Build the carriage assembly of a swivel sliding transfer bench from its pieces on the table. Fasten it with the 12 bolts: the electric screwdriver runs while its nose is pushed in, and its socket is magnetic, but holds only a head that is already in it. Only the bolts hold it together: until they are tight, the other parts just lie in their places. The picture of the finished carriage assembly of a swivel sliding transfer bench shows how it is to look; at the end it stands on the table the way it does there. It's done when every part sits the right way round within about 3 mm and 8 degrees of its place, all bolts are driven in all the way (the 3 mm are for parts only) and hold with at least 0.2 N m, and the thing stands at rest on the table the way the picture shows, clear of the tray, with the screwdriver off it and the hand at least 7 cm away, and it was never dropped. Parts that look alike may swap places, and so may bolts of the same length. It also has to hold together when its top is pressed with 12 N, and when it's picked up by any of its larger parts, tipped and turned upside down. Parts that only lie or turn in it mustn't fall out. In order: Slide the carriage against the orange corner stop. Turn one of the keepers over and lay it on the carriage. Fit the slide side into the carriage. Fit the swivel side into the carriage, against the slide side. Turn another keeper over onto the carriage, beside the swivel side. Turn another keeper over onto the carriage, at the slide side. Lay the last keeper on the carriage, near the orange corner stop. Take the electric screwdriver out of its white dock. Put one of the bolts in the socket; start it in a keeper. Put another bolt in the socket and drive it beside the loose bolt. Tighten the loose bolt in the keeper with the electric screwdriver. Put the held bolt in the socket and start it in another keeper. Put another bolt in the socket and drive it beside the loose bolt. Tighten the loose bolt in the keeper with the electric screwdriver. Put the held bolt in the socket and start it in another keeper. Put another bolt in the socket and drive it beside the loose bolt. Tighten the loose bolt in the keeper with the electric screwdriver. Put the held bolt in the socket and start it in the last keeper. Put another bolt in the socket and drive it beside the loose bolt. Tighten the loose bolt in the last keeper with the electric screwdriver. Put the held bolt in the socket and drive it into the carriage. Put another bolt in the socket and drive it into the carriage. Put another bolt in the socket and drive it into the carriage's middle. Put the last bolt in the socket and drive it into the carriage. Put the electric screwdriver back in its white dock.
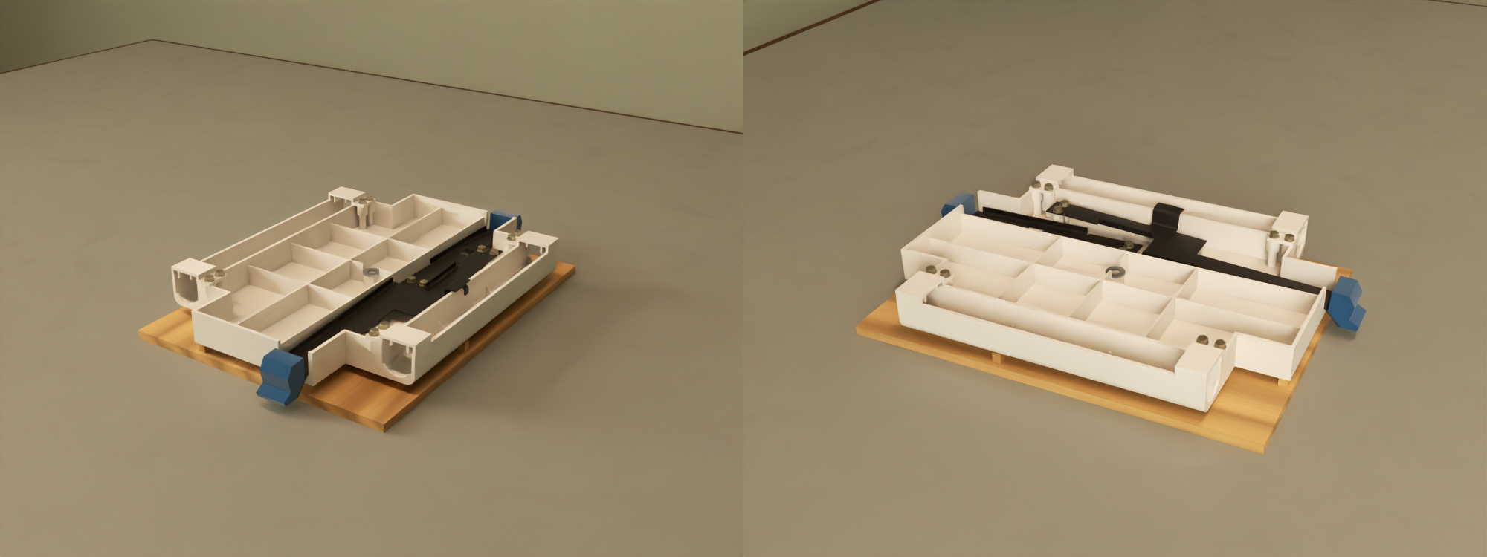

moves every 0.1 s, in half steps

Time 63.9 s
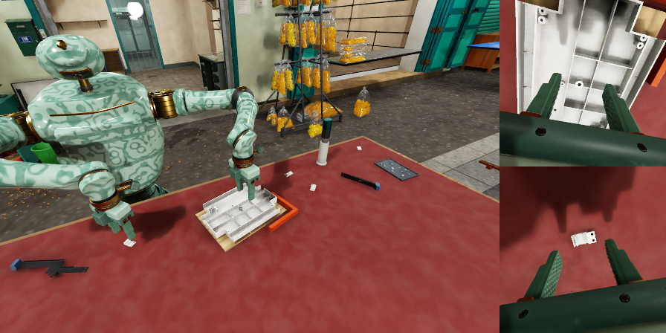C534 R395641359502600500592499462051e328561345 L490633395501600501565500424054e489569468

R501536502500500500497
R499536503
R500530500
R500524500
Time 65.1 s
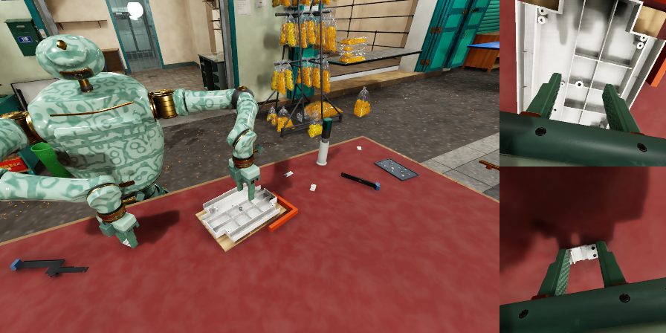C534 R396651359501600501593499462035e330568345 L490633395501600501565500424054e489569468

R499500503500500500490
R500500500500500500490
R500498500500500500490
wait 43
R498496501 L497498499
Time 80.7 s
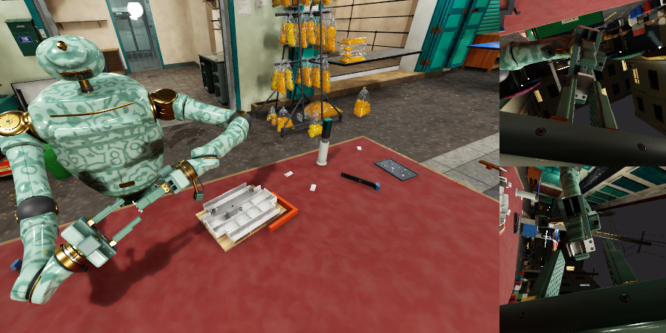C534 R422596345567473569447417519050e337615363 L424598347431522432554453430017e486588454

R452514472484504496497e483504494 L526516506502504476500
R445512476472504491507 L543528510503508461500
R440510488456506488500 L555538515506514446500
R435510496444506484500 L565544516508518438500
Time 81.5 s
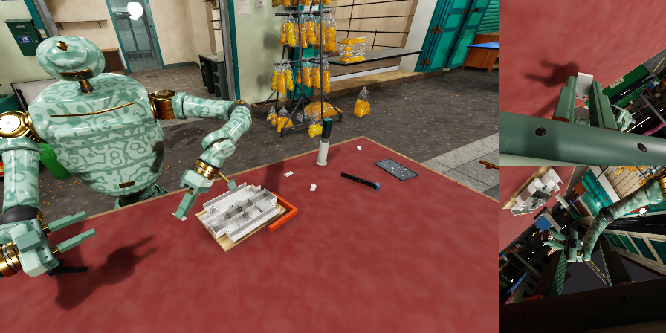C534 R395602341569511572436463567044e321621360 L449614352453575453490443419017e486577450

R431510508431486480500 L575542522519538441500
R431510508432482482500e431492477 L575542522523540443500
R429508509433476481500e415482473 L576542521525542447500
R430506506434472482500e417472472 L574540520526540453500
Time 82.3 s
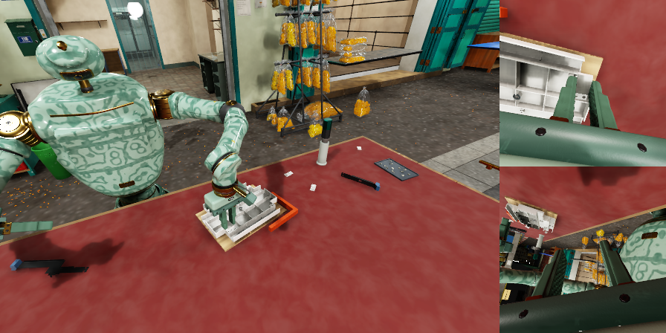C534 R363607344553561558416543532044e289612352 L478633360499600497425497434017e480573434

R429506504444456491500e428452491 L507526505
R430508503448454493500e431450496 L501516502501502497500
R428506502449450495500e433448499
R429510501452448497500e437450504
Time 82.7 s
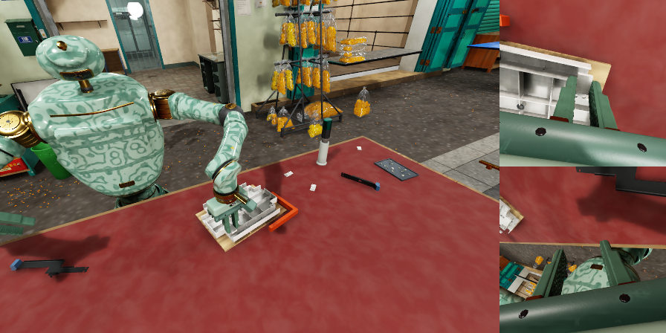C534 R347610344539580545416551481044e273602351 L480637361501600499423501436017e480574433

R434520501453444499500e443458510 L500498500
R440532500457442502500e452468514
R447542500461442504500e460476514
R452546500463440508500e466482513
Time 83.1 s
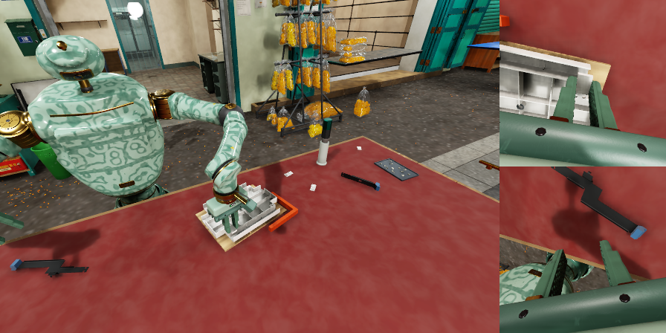C534 R333617343523593529435537433044e262595354 L480637361501600499423501436017e480574433

R453550499464438509500
R455552498468438512500e481508515
R453554499472438516500e481504515
R458550499478440517500
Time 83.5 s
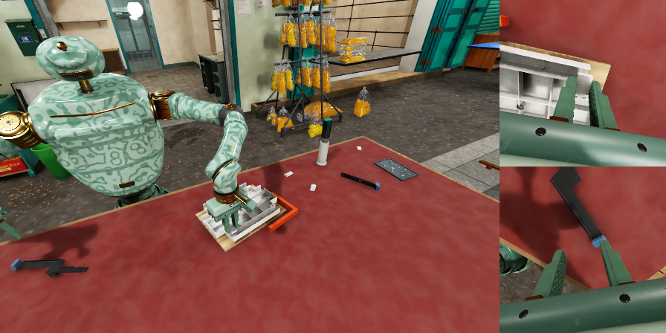C534 R323629342504599511473512404044e257595357 L480637361501600499423500436017e480575433

R462544499481446515500
R472534500485460513500
R481522499490476510500
R490512499497486506500
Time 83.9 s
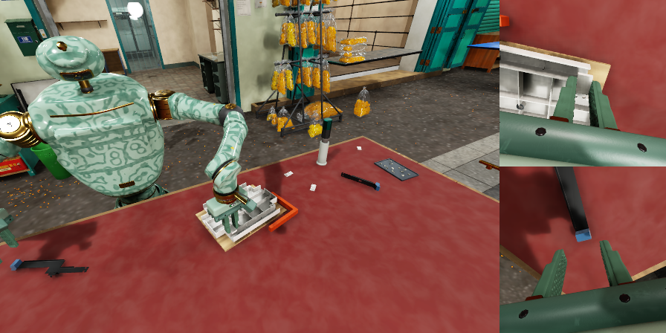C534 R317637341493600499504499400044e255599360 L480637361501600499423500436017e480575433

hold
hold
hold
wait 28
L499500503
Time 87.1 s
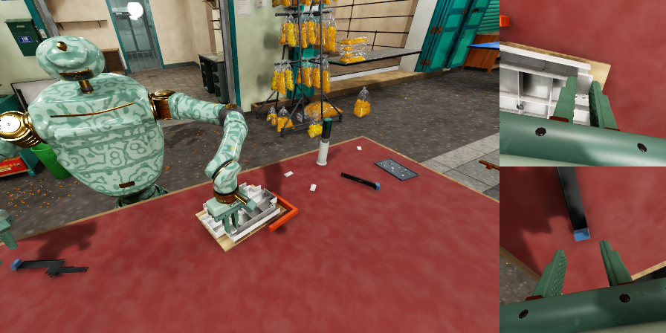C534 R316637340491600499507499400044e255599360 L480637361501600499423501436017e480575433

L501504502
L501508502
L501512502498500501500
L501516502
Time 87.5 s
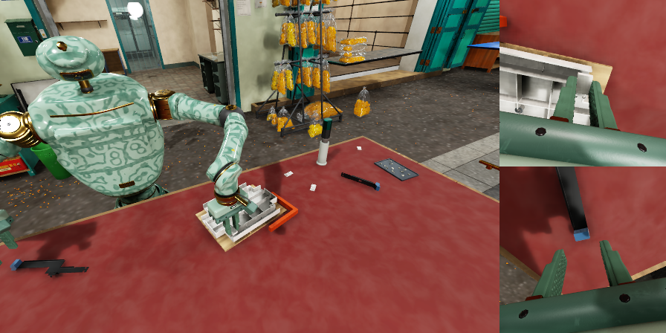C534 R316637340491600499507499400044e255599360 L480639361501600499423500436017e480576433

L498516501
L497512499
L500508500
hold
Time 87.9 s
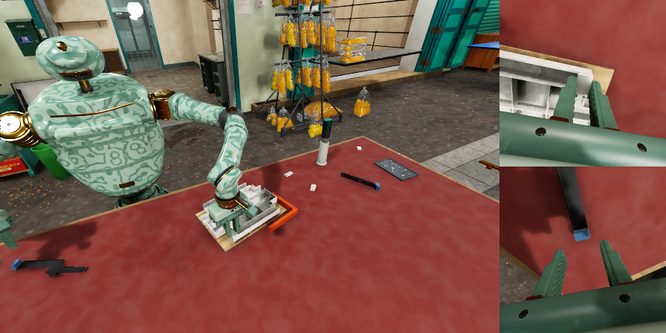C534 R316637340491600499507499400044e255599360 L480642361501600498423500436017e480577433

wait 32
L501500502
hold
L501502502
L498502501
hold
hold
hold
hold
hold
hold
hold
hold
hold
L500502500500500500514
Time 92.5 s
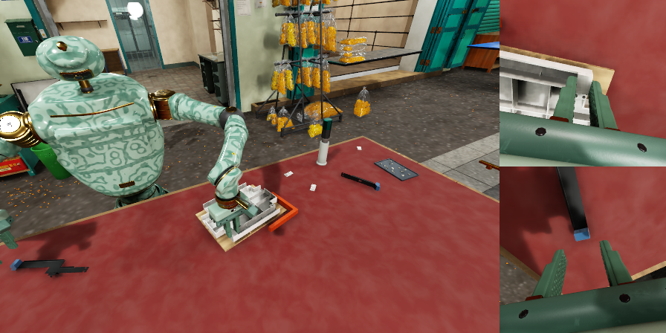C534 R316637340491600499507499400044e255599360 L480642361501600498423500436017e480577433

L500502500500500500508
hold
hold
L499496503
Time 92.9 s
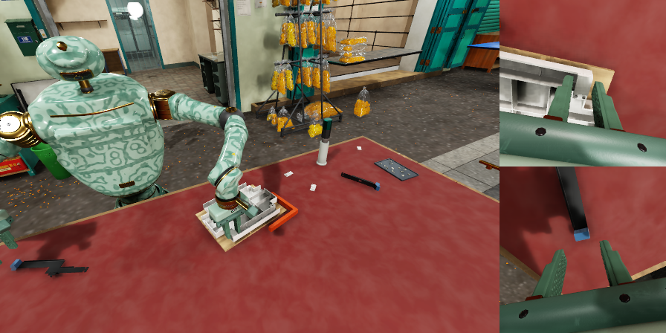C534 R316637340491600499507499400044e255599360 L480643361501600498423500436025e480578433

L498492501
L500482500
L499472498
L497460499
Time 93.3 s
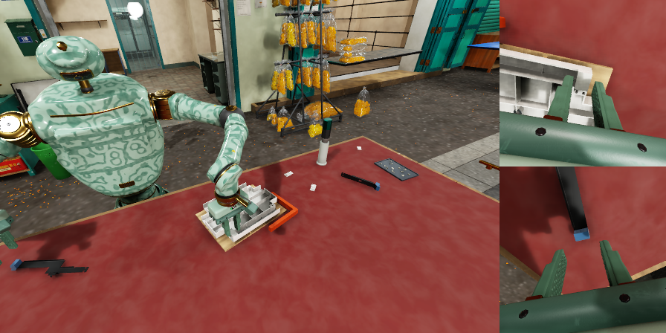C534 R316637340491600499507499400044e255599360 L480639361501600498423500436025e480576433

L496450500
L498452501
L500464500
L500478500
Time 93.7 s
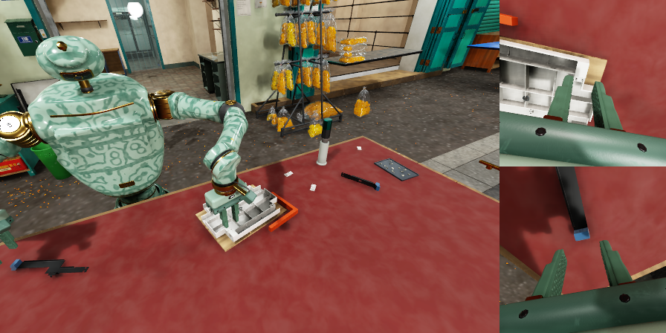C534 R316637340491600499507499400044e255599360 L480629361501600498423500436025e480572434

hold
hold
hold
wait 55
R501498502
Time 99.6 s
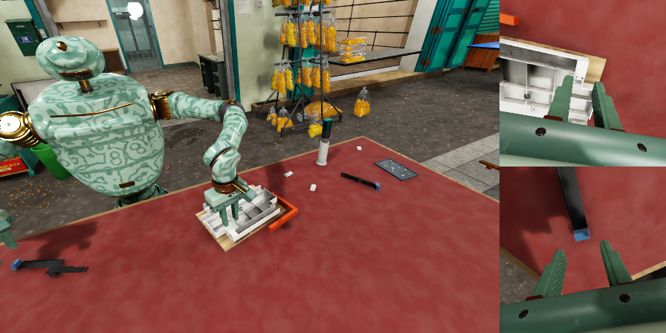C534 R316637340491600499507499400044e255599360 L480628360501600498423500436025e480571434

R510498501499500498500
R523498500500500496500
R542498501499500491500
R558498504499502487503
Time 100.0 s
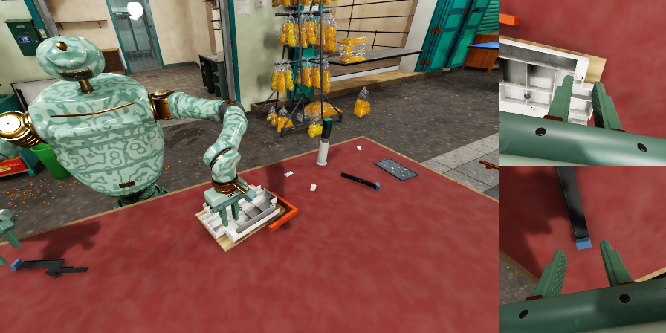C534 R320637340494600498506499400044e259601358 L479628360501600498423500436025e480571434

R560496505501502486500
R556494505502500487495
R541496504501500490500
R529498502500500493500
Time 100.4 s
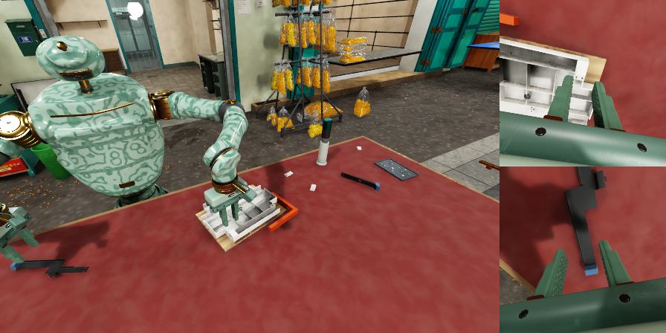C534 R334636341504600500506499400042e266604355 L480629360501600498423500436025e480571434

hold
R504498502499500498500
hold
hold
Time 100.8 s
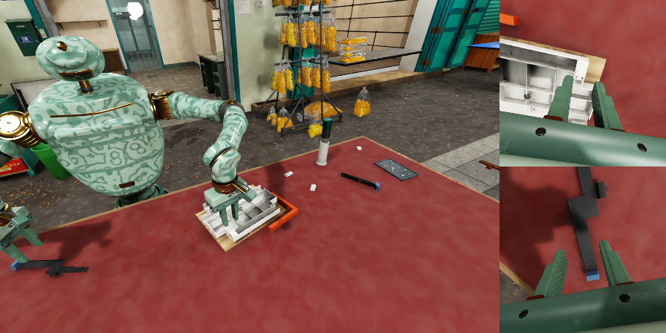C534 R336636341506600499506499400042e268605355 L479628360501600498423500436025e480571434

hold
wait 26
R500500496500500500497
R498502485501500502507
R498504469500500504494
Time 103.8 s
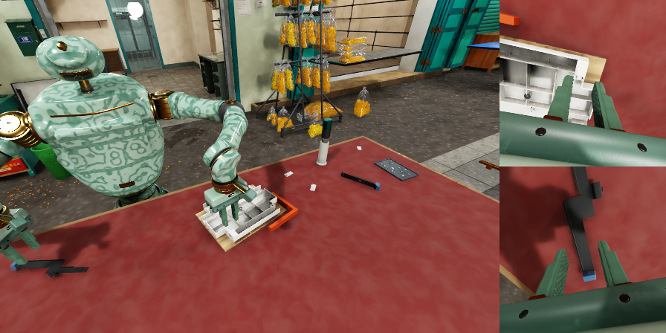C534 R336637340505600500506499400039e268605355 L479628360501600498423500436025e480571434

R499506454500500504500
R499506450500500504495
R498504460500500504500
R497502474500498504500
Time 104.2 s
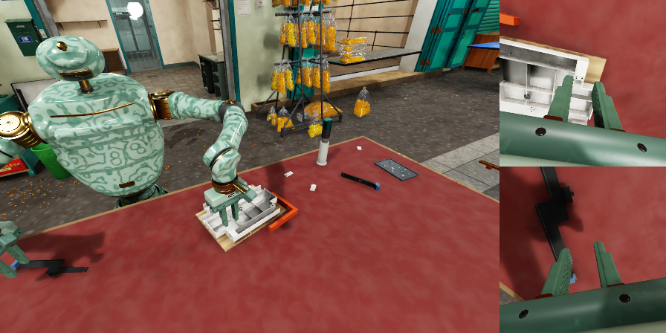C534 R335638329501600501506501400030e272605353 L480629360501600498423500436025e480571434

hold
R499498498
hold
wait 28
R500498500500500500505
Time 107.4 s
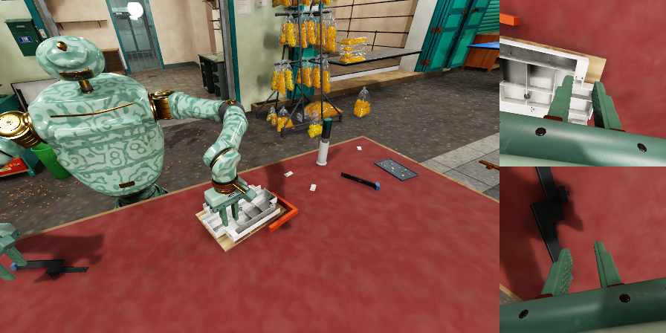C534 R335638328501600501506501400030e272605353 L480628360501600498423500436025e480571434

R492498507
R480498514499500503507
R461498525499500505500 L499498503
R444496535497500506505
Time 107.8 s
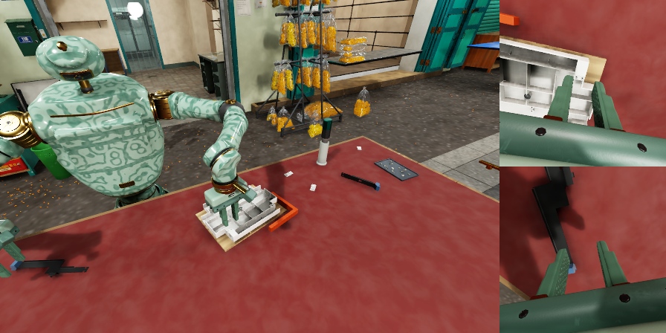C534 R329638332498600500507500400042e268603354 L480629361501600498423500436025e480571434

R434496538498500508500
R436498537499500510500
R448498530500500507500
R465496520500500504500
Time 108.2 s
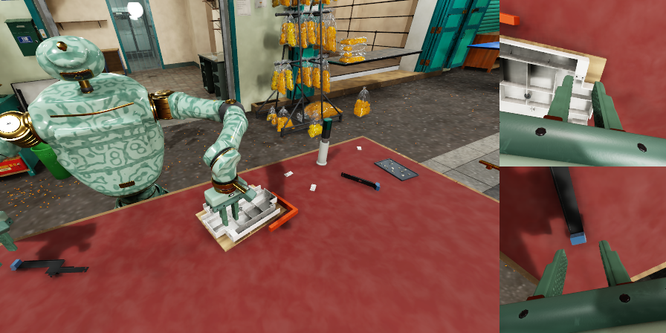C534 R317637339493600498507498400042e256599360 L480628361501600498423500436025e480571434

R481498511
R493498504501500502505
hold
hold
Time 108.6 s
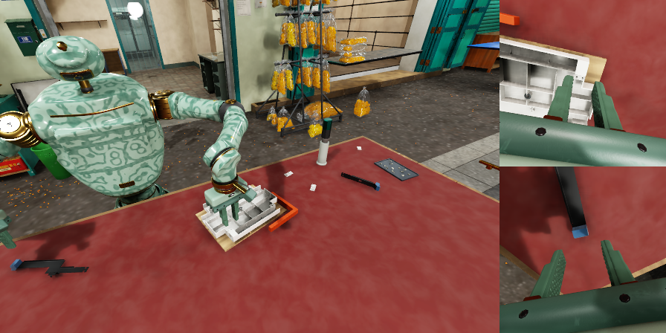C534 R315637340492600498507499400047e254597361 L480628361501600498423500436025e480571434

R500500500500500500497
hold
hold
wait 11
R499500503500500500503
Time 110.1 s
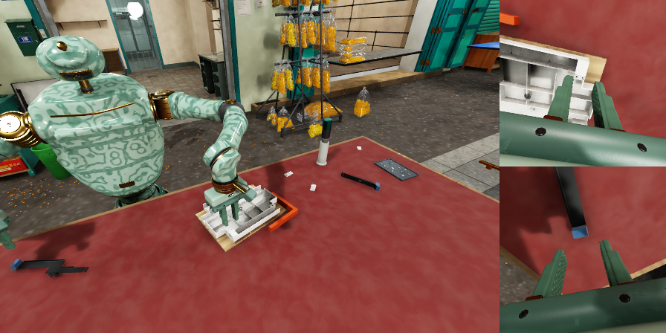C534 R315637340492600498507499400044e254597361 L480628361501600498423500436025e480571434

R499506503
R501512502500500500490
R501522502
R500532500500498500489
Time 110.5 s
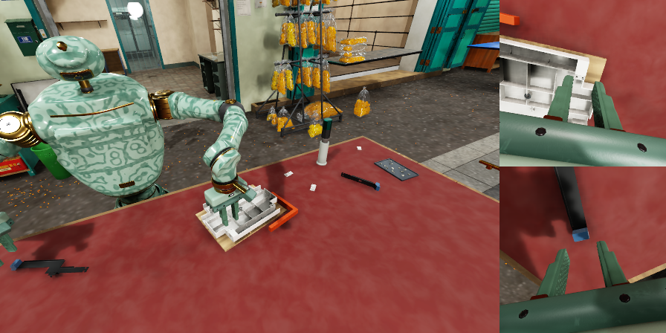C534 R315639340492600498507499400037e254599362 L480628361501600498423500436025e480571434

R500536500
R498534501
R499528503e500526516
R499520503
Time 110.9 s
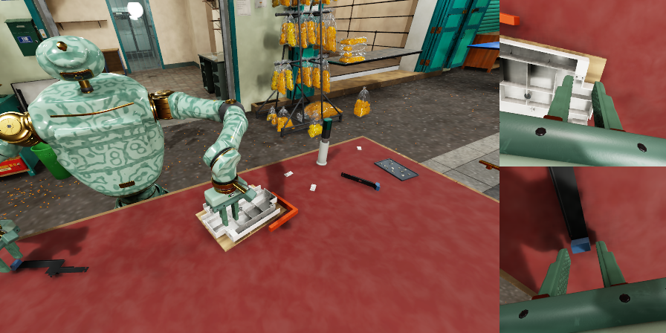C534 R315648340492600499508499400034e254605364 L480628361501600498423500436025e480571434

R498514501
R500508500
hold
hold
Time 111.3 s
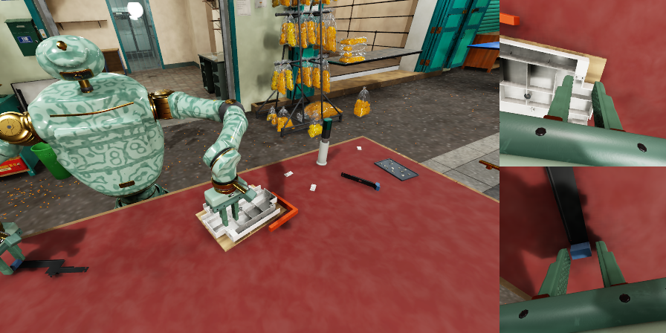C534 R315650340492600499508499400034e255607365 L480629361501600498423500436025e480571434

R498498501499500498466
hold
hold
hold
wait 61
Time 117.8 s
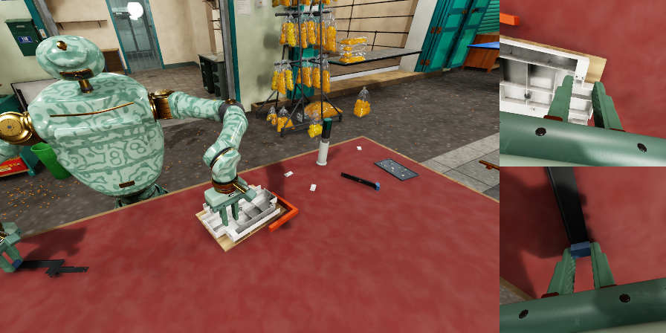C534 R315650340492600498508499400020e254607366 L480628361501600498423500436025e480571434

R501496502
R500488500
R498478501
R499462503
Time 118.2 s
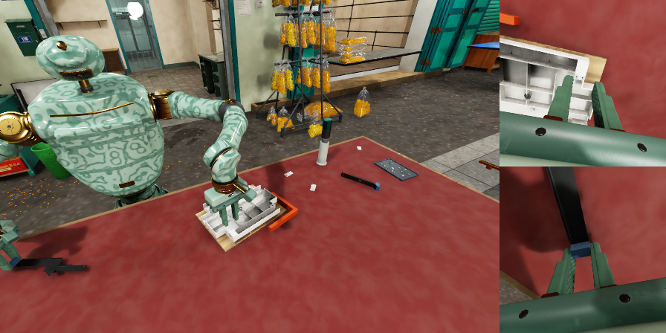C534 R315646340492600498508499400020e254605365 L480628361501600498423500436025e480571434

R499448503
R498442501
R498448501
R500460500
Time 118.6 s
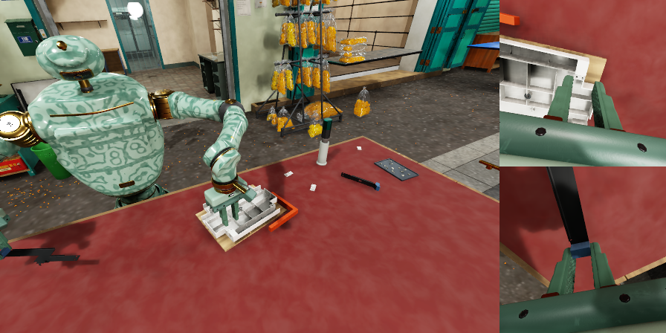C534 R315635340492600498508498400020e253597361 L480628361501600498423500436025e480571434

R501474502
R499488503
hold
hold
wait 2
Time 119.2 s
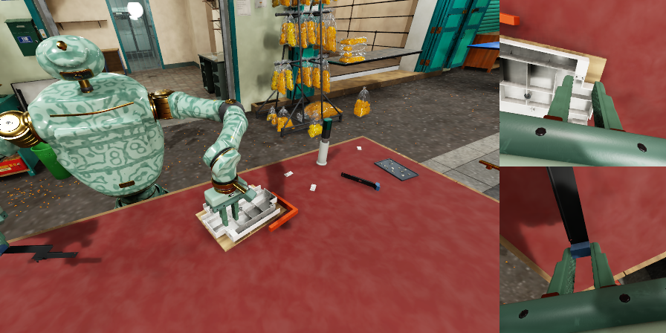C534 R315633340492600498508499400020e253594360 L480628361501600498423500436025e480571434

B500502500
B500508500
B500516500
B501524500
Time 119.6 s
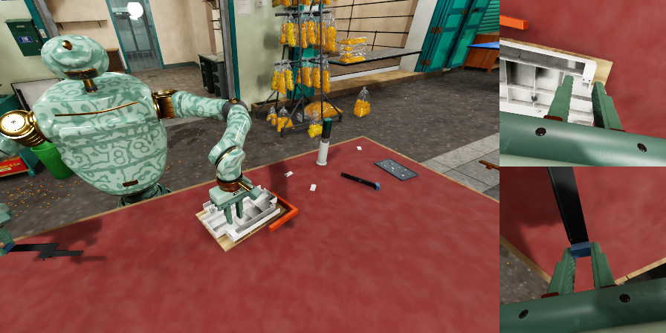C534 R319633343492600498508499400020e256594362 L484628363501600498423500436025e484571435

B501532500
B501540499
B501547499
B501553500
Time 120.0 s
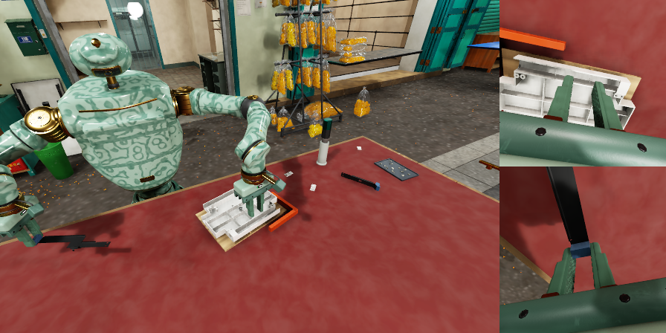C534 R337633350492600498508499400020e272594369 L501628370501600498423500436025e500571442

B501556500
B501561499
B501564499
B501567499
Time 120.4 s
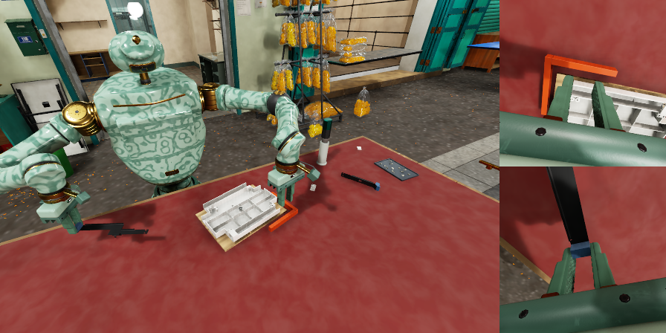C534 R361633361492600498507499400020e296594380 L526628381501600498423500436025e524571453

B502566500
B502565500
B501563499
B501561499
